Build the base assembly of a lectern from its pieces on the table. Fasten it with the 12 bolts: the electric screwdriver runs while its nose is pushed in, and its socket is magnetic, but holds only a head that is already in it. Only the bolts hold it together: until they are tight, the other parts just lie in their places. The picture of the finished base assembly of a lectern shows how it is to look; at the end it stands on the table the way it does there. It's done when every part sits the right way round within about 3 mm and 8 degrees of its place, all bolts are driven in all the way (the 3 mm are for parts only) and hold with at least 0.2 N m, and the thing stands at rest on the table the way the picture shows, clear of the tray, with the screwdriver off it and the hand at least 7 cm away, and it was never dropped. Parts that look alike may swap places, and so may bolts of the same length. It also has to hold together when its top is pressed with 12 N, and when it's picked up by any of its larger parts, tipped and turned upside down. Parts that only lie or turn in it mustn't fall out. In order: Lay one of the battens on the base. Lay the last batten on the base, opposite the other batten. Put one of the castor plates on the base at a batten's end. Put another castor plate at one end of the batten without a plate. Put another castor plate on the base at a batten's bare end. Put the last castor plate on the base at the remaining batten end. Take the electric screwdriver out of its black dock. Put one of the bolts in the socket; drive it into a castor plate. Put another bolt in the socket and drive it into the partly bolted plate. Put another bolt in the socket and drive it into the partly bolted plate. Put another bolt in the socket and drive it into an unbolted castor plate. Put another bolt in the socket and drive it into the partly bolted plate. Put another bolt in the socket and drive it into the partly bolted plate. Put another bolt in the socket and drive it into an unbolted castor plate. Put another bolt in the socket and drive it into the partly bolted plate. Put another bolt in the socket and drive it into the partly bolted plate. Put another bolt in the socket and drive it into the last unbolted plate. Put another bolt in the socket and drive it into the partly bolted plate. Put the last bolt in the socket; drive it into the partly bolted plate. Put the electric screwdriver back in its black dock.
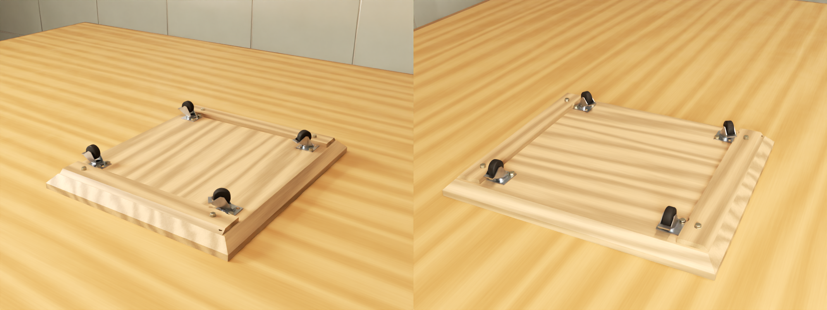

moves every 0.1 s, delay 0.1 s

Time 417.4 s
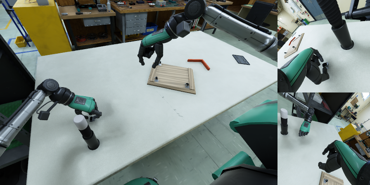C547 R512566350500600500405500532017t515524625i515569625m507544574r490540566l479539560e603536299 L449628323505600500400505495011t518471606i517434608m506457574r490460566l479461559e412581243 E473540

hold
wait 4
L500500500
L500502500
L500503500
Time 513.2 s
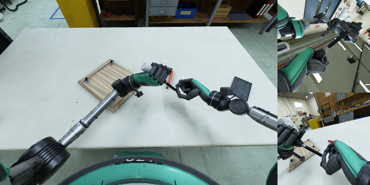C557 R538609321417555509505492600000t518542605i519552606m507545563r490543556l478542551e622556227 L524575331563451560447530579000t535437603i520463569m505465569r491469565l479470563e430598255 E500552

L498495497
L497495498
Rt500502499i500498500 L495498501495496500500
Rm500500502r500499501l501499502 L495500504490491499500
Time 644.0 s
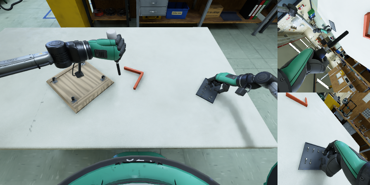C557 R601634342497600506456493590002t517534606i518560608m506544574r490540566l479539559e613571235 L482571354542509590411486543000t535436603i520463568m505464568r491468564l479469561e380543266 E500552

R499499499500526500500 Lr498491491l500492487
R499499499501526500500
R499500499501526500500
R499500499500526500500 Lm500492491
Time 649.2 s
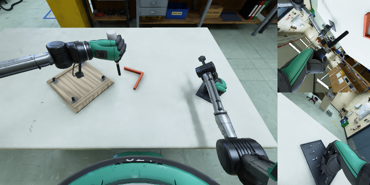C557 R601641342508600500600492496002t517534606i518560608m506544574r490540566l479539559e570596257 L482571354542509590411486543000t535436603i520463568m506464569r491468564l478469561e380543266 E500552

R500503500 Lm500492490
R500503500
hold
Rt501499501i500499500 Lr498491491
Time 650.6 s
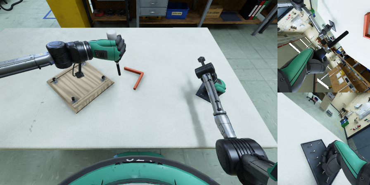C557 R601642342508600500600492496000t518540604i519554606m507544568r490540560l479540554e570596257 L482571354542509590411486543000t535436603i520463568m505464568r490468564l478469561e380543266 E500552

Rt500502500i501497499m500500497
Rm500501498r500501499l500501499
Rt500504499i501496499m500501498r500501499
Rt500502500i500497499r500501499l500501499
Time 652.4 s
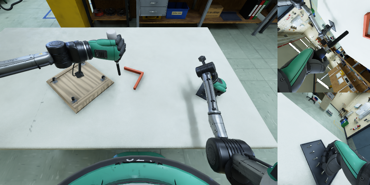C557 R600639342508600500600492495000t518540605i520553607m507544567r490542559l479540554e564597257 L482571354542509590411486543000t535437603i520463568m505464568r491468564l478469561e380543266 E500552

Rt500504498i500496498m500500499r500500499l500501499
Rt501505497i501495497m500501498r500501498
Rl500501498
Rm500501498r499501498 Li501491488
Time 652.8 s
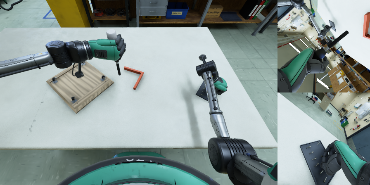C557 R600639342508600500600492495000t518540605i519553607m507544565r490542558l479541553e565597257 L482571354542509590411486543000t535437603i520463568m505464568r491468564l478469561e380543266 E500552

Rm500500498l500501498
hold
Rm500500499 Lr499491491
Rr500500499
R500499500 L501499499
R500496500 L504499499499500498500m500491492
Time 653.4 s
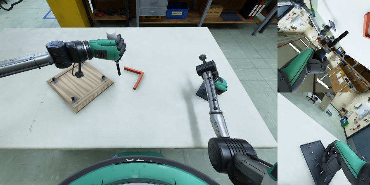C557 R600639342508600500600492495000t518540605i519553607m507545563r490543556l478542551e565597257 L482571354542509590411486543000t535436603i520463568m505464568r491468564l478469561e380543266 E500552

R500491499e509498499 L507500498499500495500
R500487498500499501500 L510501497500500492500
R498485498501497502500e509500495 L512500496500500491500l501491486
R492485497504493504500 L513501496500500490500
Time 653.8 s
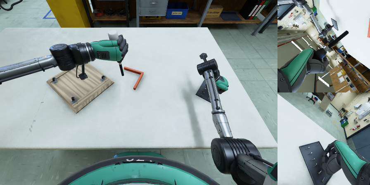C557 R600635342507600500600493496000t518540605i519553607m507545563r490543556l478542551e568597256 L485571353543505590410494543000t535436603i520463568m506464569r491468564l478469561e382551266 E500552

R487486496506489505500 L513501496500500490500
R483489495507487506500 L513501496500500490500m500492490
R481491494508485507500 L513500496500500490500
R480492494509484508500 L513500496499500490500
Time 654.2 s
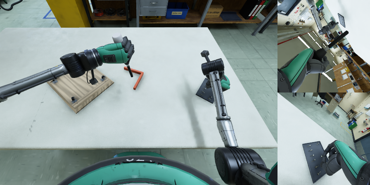C557 R594629340499600510599500513000t518540605i519553607m507545563r490543556l478542551e569600246 L491571352543499590410507543000t535436603i520463568m506464569r491468564l479469561e387564264 E500552

R479493495509484509500 L513500496499500490500m500492490r500491491
R479494496509484509500 L513500496500500490500
R479493496509484508500 L514500495500499490500l500492487
R479493495509484508500e506501475 L514500495500499490500r499491491
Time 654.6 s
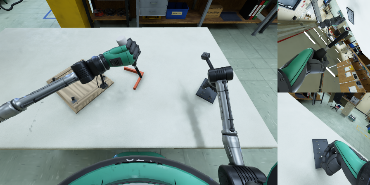C557 R584626339483596521592509537000t518540605i519553607m507545563r490543556l478542551e569602235 L497571350542493590412521543000t535436603i520463568m506464568r491468564l479469561e394576261 E500552

R480493494509484508500 L514499496500500490500
R480494495509484508500 L514499496499500490500
R480494496509484509500 L514499496499500490500
R480495495509484509500 L514500496500500490500
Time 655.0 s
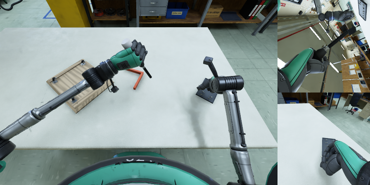C557 R574623337466590527579512560000t518540605i519553607m507545563r490543556l478542551e571601226 L503571349541487590416535543000t535436603i520463568m506464568r491468564l478469561e402585258 E500552

R481495495509484508500 L514500496500500490500
R481495496509484508500 L514500496500500490500
R481495496509483509500 L514501496500500491500r498491491
R481495496509483509500 L513502496499500492500
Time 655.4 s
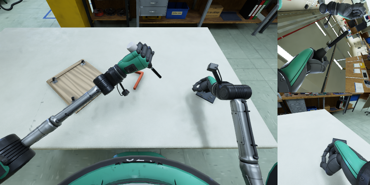C557 R565621335449581527561512579000t518540605i519553607m507545563r490543556l478542551e575599219 L509571347538480590423547543000t535436603i520463568m506464568r491468564l478469561e412593255 E500552

R480495496509484508500 L511503497499500494500
R480495496509484508500 L509503499499500496500
R479494496509484509500 L507504500
R479494496509484509500 L505504500m499492491
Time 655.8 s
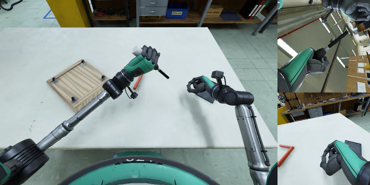C557 R555618333433571523538506592000t518540605i519553607m507545563r490543556l478542551e580597215 L513572346536478590427553543000t535436603i520463568m506464568r491468564l478469561e418596253 E500552

R479495497509483508500 L505503499500500500500
R478493497509483508500 L505503499
R479491497508484508500 L504503500i500491488r499491491
R482491498506488506500 L504503500
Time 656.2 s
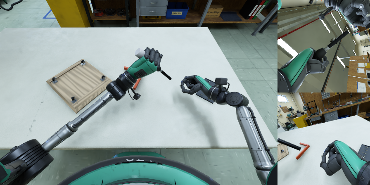C557 R545615332421560513514497599000t518540605i519553607m507545563r490543556l478542551e584595217 L515574346536477590427553543000t535436603i520463568m505464568r491468564l478469561e420596253 E500552

R486491499504493504500 L504503500
R489492499 L505503500m500491492
R491492500500499501500 L504502500
R493494500 L503502500
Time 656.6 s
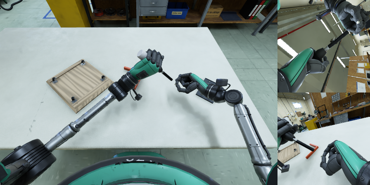C557 R539611331417555509505492600000t518540605i519553607m507545563r490543556l478542551e584596219 L517576346536477590427553543000t535436603i520463568m505464568r491468564l478469561e422597253 E500552

R496496500
L501500499
Li501491488
Lm500492491
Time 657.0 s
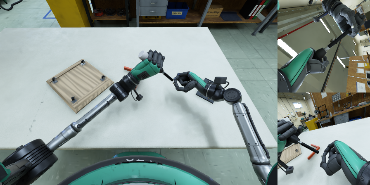C557 R538609331417555508505493600000t518540605i519553607m507545563r490543556l478542551e584596219 L518577346536477590427553543000t535436603i520463568m505464569r491468564l478469561e422597253 E500552

L500499500
hold
Lr500491491
hold
hold
hold
Li501491489r499491491
hold
hold
Ll500491487
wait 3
L499500500r498491491
L498501499
L498501498
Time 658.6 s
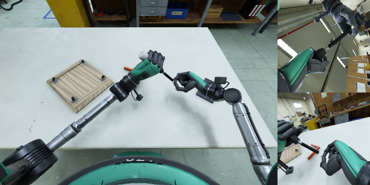C557 R538609331417555508505493600000t518540605i519553607m507545563r490543556l478542551e584596219 L517577346536477590427553543000t535436603i520463568m505464568r491468564l478469561e422597253 E500552

L498501498
L498501498
hold
hold
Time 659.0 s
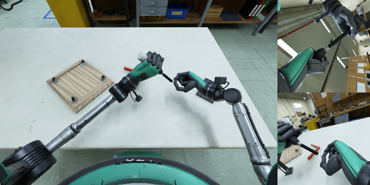C557 R538609331417555508505493600000t518540605i519553607m507545563r490543556l478542551e584596219 L517578345536477590427553543000t535436603i520463568m505464568r491468564l478469561e422597252 E500552

Li501492488r499491491
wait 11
L500500500499499500500
L500502501496496500500
L501505502492493500500r500491491
L501507501490491500500
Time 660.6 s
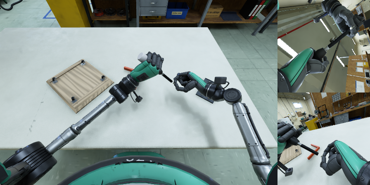C557 R538609331417555508505493600000t518540605i519553607m507545563r490543556l478542551e584596219 L517579346533481592425555538000t535436603i520463568m505464568r491468564l478469561e424599249 E500552

R500499499 L501507500490490500500
L501506500493493500500
L501503500
L501502500r499491491
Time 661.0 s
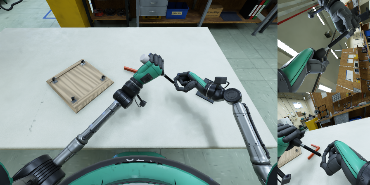C557 R538609331417555508505493600000t518540605i519553607m507545563r490543556l478542551e584596219 L517582347522491597422558523000t535436603i520463568m505464568r491468564l478469561e430601243 E500552

L502501500500501500500
L504499499504505500500
L505496498510510500500
R499499500 L505495498513512500500
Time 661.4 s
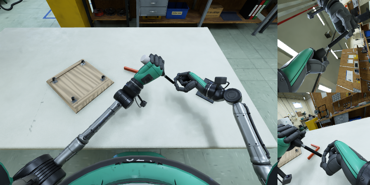C557 R538609331417555509505493600000t518540605i519553607m507545563r490543556l478542551e584596219 L518582346527487595423557530000t535436603i520463568m505464568r491468564l478469561e427600248 E500552

L505495498513513500500r498491491
L505495497513513500500
L506495496513513500500e494486529
L506495495513513500500
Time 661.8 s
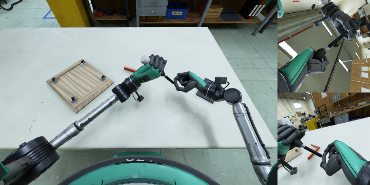C557 R538609331417555508505493600000t517541605i519553607m507545563r490543556l478542551e584596219 L521579344544469584432549554000t535436603i520463568m505464568r491468564l478469561e423594260 E500552

Rt501505498 L505494495513513500500
L505495495513513500500
L505495494513513500500
L505495494513513500500
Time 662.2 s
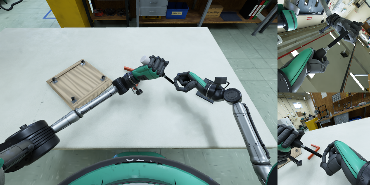C557 R538609331417555508505493600000t517541605i519553607m507545563r490543556l478542551e584596219 L523577341559454566444536575000t535436603i520463568m505464568r491468564l478469561e424589270 E500552

L505495494513514500500r499491491
Rt501503498i500497498m500500501r500500501l500499501 L505496493513514500500
Rt501504498m500500502 L504496492513513500500
L503496492513513500500
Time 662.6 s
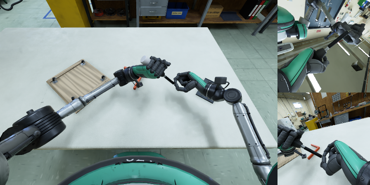C557 R538609331417555508505493600000t517541605i519553607m507545563r490543556l478541551e584596219 L525575338570443543461519590000t535436603i520463568m505464568r491468564l478469561e429584279 E500552

Rr500500501l501500501 L503497492513514500500
L503497492512514500500
L503497493511512500500
Ri501496498 L501498498503503499500
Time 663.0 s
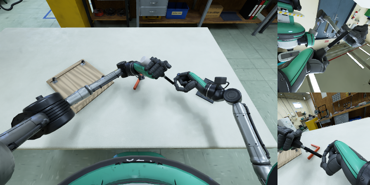C557 R538609331417555508505493600000t517540605i519553607m507545565r490542558l478541552e584596219 L526574334576437516479500598000t535436603i520463568m505464568r491468564l478469561e438577286 E500552

Rt501505497i501495497m500500499r500500499 L500499503492494499500
Rl500500499 L499500506487488500500
Rt501506497 L498501507486487500500r500491491
Rm500500499r500501499 L498502507486487500500m500491492
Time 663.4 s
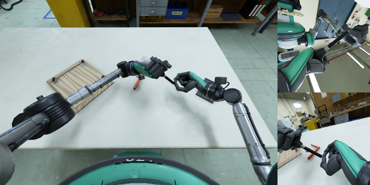C557 R538609331417555509505493600000t517541605i519553607m507545564r490542557l478541552e584596219 L526574336574439529470509595000t535436603i520463568m505464568r491468564l478469561e432582281 E500552

L498502507486487500500l501491488
L498502507486487499500
Rr500500499 L497502507486486499500r499491491
L496502506486486500500
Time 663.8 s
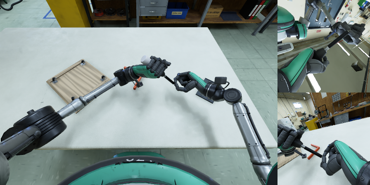C557 R538609331417555508505493600000t517541605i519553607m507545563r490543556l478541551e584596219 L525576340566448555452528584000t535436603i520463568m506464568r491468564l479469561e426588272 E500552

L496502505487487500500
L496502505487487499500
Rl500501500 L496503504486487499500
L496503504486487500500
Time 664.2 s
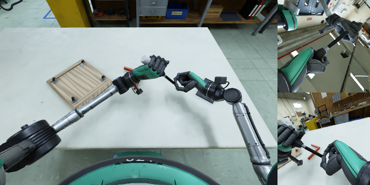C557 R538609331417555508505493600000t518541605i519553607m507545563r490543556l478541551e584596219 L522578343553461576438543565000t535436603i520463568m506464568r491468564l479469561e423593263 E500552

L495503503487487500500l500492487
L495504503487486500500i500491489r498491491
L494504502486486499500
L494504502486487500500
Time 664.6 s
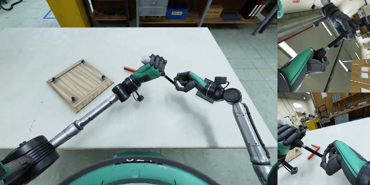C557 R538609331417555508505493600000t518541605i519553607m507545563r490543556l478542551e584596219 L520581346536478590427553543000t535436603i520463568m506464568r491468564l478469561e425598251 E500552

Rt501505498 L494504502487487500500
L496503501492491500500
hold
hold
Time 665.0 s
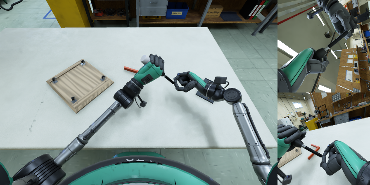C557 R538609331417555508505493600000t518541606i519553608m507545563r490543556l478542551e584596219 L517583346523491597422558523000t535436602i520463568m506464568r491468564l478469561e430601243 E500552

Li501491488
Lr499491491
hold
Rt501504498i501495497
Rt501503498i501496497
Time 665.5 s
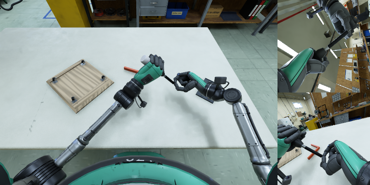C557 R538609331417555508505493600000t518541606i519553608m507545563r490543556l478542551e584596219 L517583346523491597422558523000t535436602i520463568m506464568r491468564l478469561e430601243 E500552

Ri501497498
Rt500502499m500500501r500500501l501499501 Lm499492492
Rm500500502r500499502 L500499500
Rt500501499l501499502
Ri500498499m500499502r500499502
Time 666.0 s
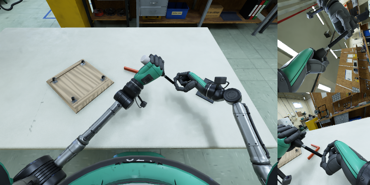C557 R538609331417555508505493600000t518541606i519554607m507545565r490542558l478541552e584596219 L517583346523491597422558523000t535436602i520463568m505464568r491468564l478469561e430601243 E500552

Rm500499502
Rl500500501
Rm500500502r500500501 L499499500
L499498500
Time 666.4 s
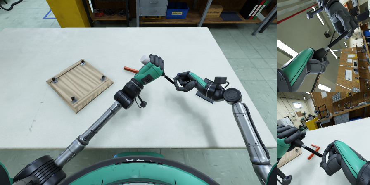C557 R538609331417555508505493600000t518541605i519554608m507544567r490542559l478541554e584596219 L517583346523491597422558523000t535436602i520463568m505464568r491468564l478469561e430601243 E500552

Rl501499501 L498497500
L497496500500500500500
L498494500503503500500l500492488
Rr500500501 L499492499507507500500i501492488
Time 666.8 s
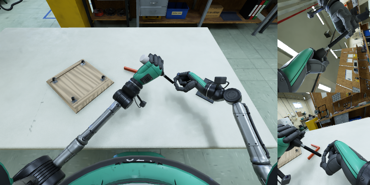C557 R538609331417555508505493600000t518541606i519554608m507544568r490542560l479540554e584596219 L516581346524489596422557526000t535436602i520463568m505464568r491468564l478469561e428601244 E500552

L499491499509509500500e479489524
L499491499509510500500m500491492
R500500500t500501500 L499494499506507500500
Lr500491491
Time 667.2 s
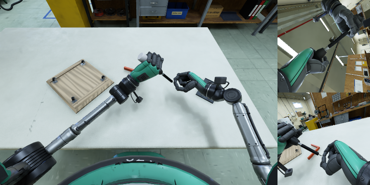C557 R538609331417555508505493600000t518541605i519553607m507544568r490542561l479540555e584596219 L516578345536478591427554542000t535436602i520463568m505464568r491468563l478469561e421597253 E500552

L500499500499499500500
hold
hold
hold
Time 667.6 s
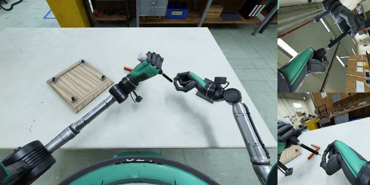C557 R538609331417555508505493600000t518541605i519553607m507544568r490542561l479540555e584596219 L516578346535478591426554541000t535436603i520463568m505464568r491468564l478469561e421597252 E500552

hold
Lr499491491
hold
hold
Lr498491492
hold
Ll500492487
hold
Lm500492492
hold
hold
hold
hold
Lr499491491
Ll501491487
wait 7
Li501491489
hold
hold
hold
Lr500490491
Ll500492488
hold
hold
hold
Lr498491492
hold
hold
hold
hold
L499498500r499491491
R501500499 L497495500i501492488
R502501500 L493492500
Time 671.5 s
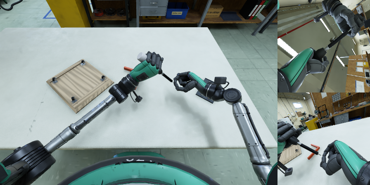C557 R538610331417555508505493600000t518541605i519553607m507544568r490542561l479540555e584596219 L516577346535478591426554541000t535436602i520463568m506464568r491468564l478469561e421597252 E500552

R502502500 L490490500
R503502500 L484490503499499502500
R504503500 L473493510498497504500
R506501500501498497500 L464496518498495506500
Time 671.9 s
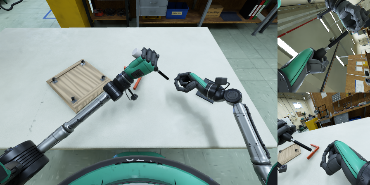C557 R539611331417555508505493600000t518541605i519553607m507544568r490542561l479540555e584596219 L508574348534480592424552539000t535436602i520463568m506464568r491468564l478469561e414594252 E500552

R507498502502495494500 L458501523497494508500
R508494503502494492500m500500501r500499500l500500501 L455504525497493508500
R508493503502494491500t500499500i500501500m500500502r500500502l500500502 L456506525497492508500
R507493502503494491500t499497501i499503501m499501504r500498503 L456505525496492509500
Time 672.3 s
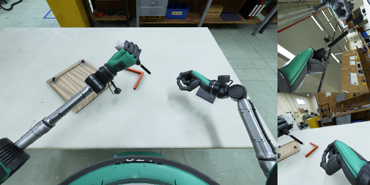C557 R543609332423564504496490599000t518541605i519553607m507544568r490541561l479540555e589594223 L489576358526487596415544529000t535436602i520463568m506464568r491468564l478469561e404588253 E500552

R507492503503493491500t499496501i499504501r500498504l500500502 L456503525496492509500
R507492503503493491500t499496501m500500502r500499503l500500502 L456503526496493509500
R507493502503493491500i500502500m500500502 L456505526496493509500
R507493502503493492500t500498500i500502500r500501501l500500502 L455505526496492509500
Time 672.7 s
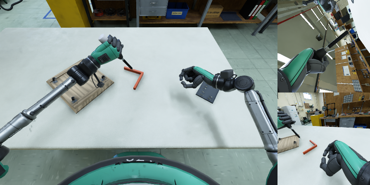C557 R546607333432573499485486598000t517537606i518557608m506544572r490540565l479540558e594591227 L470578370517495598407533518000t535436602i520463568m506464568r491468564l478469561e395580255 E500552

R507492502502494492500m500500502 L456504525497492508500
R507492502502494491500r500500501 L456503525497492508500i500491488
R507492502503493491500t500499500m500499501l500499501 L455503525496492509500
R507492502503493491500t500499500i499501500 L454503526496492509500
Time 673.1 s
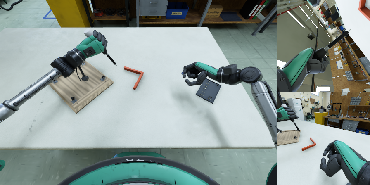C557 R550604334442582496473486595000t517536606i518558608m506544574r490540566l479539559e599587232 L450580381506501600402521505000t535436602i520463568m506464568r491468564l478469561e389572258 E500552

R507492502503493491500 L454505526496493509500
R507493502503493491500t500499500i500501500 L455505526496493509500
R507494501502494492500 L456504526496492509500
R507493502502494492500 L457504525496492508500
